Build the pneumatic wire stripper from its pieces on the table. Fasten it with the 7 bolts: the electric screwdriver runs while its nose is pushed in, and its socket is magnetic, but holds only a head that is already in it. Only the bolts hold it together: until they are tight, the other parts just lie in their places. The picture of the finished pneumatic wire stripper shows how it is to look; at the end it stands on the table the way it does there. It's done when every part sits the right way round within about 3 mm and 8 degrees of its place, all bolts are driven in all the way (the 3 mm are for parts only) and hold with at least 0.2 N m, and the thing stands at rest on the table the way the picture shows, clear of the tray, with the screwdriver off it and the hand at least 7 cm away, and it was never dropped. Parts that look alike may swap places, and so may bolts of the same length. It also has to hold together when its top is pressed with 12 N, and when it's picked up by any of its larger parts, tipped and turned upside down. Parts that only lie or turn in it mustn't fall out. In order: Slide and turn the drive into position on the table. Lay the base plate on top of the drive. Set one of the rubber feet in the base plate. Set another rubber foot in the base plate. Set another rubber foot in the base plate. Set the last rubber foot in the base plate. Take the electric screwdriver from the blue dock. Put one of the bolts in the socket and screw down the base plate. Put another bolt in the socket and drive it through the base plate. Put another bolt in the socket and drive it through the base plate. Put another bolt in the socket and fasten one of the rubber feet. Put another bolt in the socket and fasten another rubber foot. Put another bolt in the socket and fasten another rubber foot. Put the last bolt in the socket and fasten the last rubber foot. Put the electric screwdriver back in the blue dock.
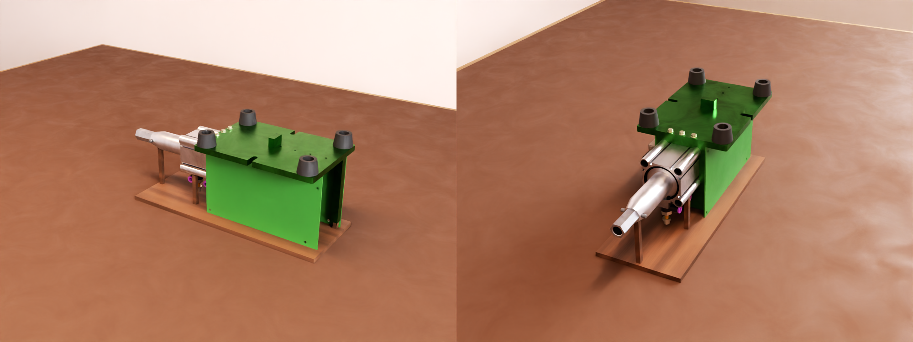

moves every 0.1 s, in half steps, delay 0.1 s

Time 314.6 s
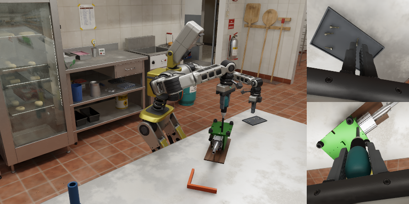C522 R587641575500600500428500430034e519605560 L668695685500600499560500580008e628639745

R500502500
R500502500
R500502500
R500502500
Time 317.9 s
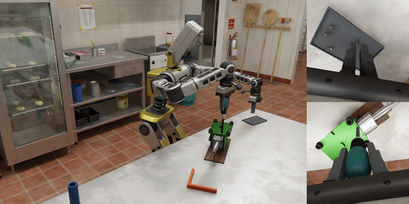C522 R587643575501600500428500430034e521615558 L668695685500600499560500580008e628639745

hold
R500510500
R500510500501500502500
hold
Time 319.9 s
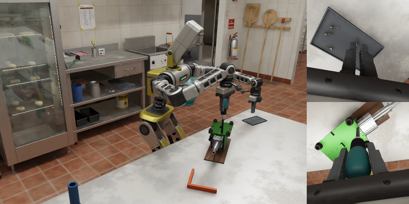C522 R587644575500600499428500430034e524620558 L668695685500600499560500580008e628638745

L502528499500496500500
L503540497500492500500
R500510500 L503544497
L502540499502496499500
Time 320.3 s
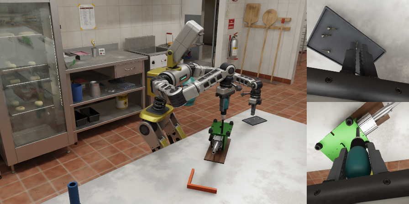C522 R587644575501600500428500430034e524620558 L669700684500600499557501582008e628640744

R500510500 L502528499
L499518498
R500512500 L500510500
L502504499
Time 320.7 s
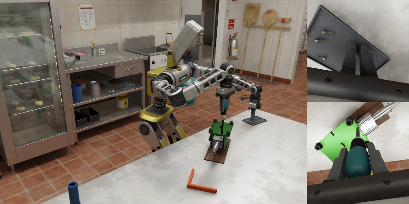C522 R587645575500600500428500430034e524620558 L669707684500600500556500583008e628643743

hold
hold
L502504499500500500497
hold
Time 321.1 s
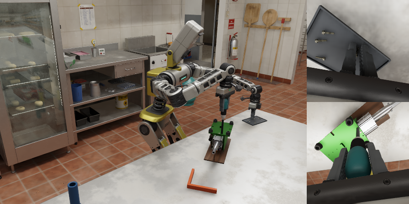C522 R587645575501600499428500430034e523620558 L669707684500600500556500583008e627643743

L500504500500500500497
hold
hold
R500510500 L501504502500500500505
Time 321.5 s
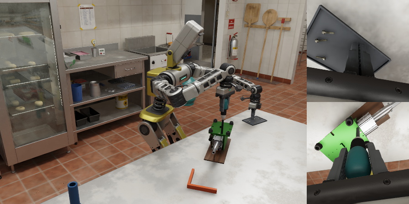C522 R587645575501600499428500430034e523620558 L669707684500600500556500583001e628643743

R500512500
hold
hold
L501504502500500500505
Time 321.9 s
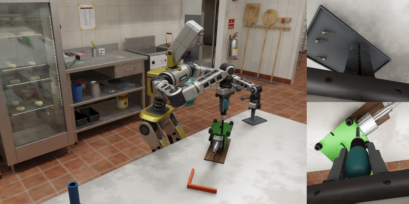C522 R587645575501600500428500430034e523620558 L669707684500600500556500583002e627643743

hold
hold
hold
hold
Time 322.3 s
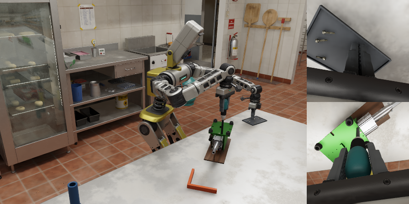C522 R587645575501600500428500430034e523620558 L669707684500600499556500583002e627643743

R500512500
hold
hold
hold
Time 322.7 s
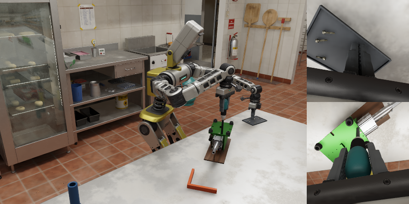C522 R587645575501600499428500430034e523620558 L669707684500600499556501583002e627643743

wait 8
Re503512501
Le503496501
R502510499
hold
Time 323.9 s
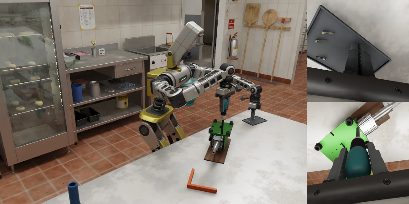C522 R587645575501600500428500430034e524621558 L669707684500600499556500583002e628643743

R500510500
R500512500
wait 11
R500510500 L500496500
R500508500 L497486499498502501500
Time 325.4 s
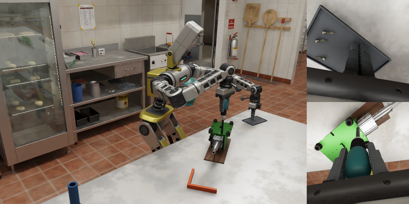C522 R587645575501600500428500430034e524621558 L669707684500600499556500583002e628642743

R500502500e497490499 L488466488486512504500
R500496500 L473450479475524507500
R501486502e499476503 L453440464462536508500
R503474507e501466506 L435434447449544509500
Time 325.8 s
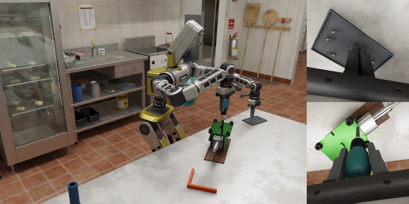C522 R587644575500600500428500430034e523619558 L666700682497599490563509577002e627640747

R510454522500496500500e510450513 L423430438441548506500
R518448540500494500500e519442518 L415434435437548501500
R528454558500492500500e527436527 L410440430435548496500
R536460572500490500500e533430536 L409444426433544492500
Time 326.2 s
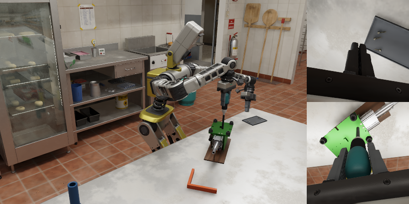C522 R589637580500600500430500429034e526610561 L650686670485588455583536542002e623641757

R540466581499490498500e537430545 L411446427432540488500
R540472587499490498500e541436550 L417448430429536483500
R541478589500490500500 L418452427428532479500
R541480589500490500500 L421452425427526477500
